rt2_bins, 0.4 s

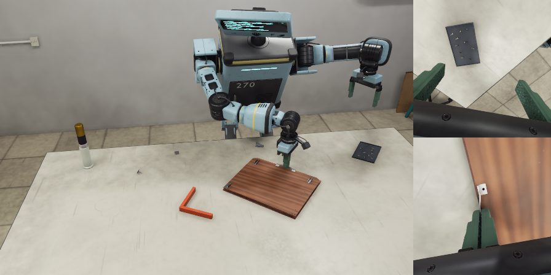R 561 46 31, 0 0 -100, 77 -63 0, 2. L 432 400 251, 0 0 -100, -87 -50 0, 110. Base. Camera 1870 -394 995, -85 7 -52, 10 99 -3

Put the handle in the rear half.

0 128 128 128 128 128 128 219 128 128 128 128 128 128 0 128 128 128
